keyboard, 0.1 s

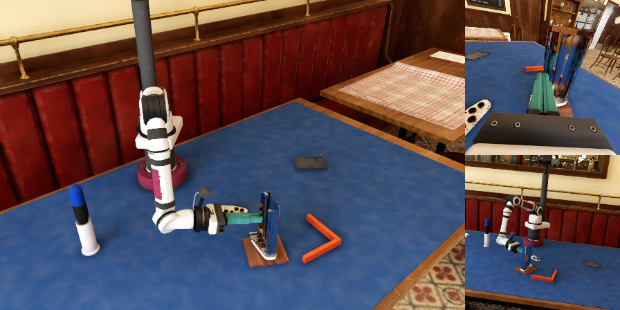R 66 712 833, 97 14 18, 18 -1 -98, 0. Camera 804, 0 52 85, 100 0 0

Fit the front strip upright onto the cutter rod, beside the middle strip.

> f1
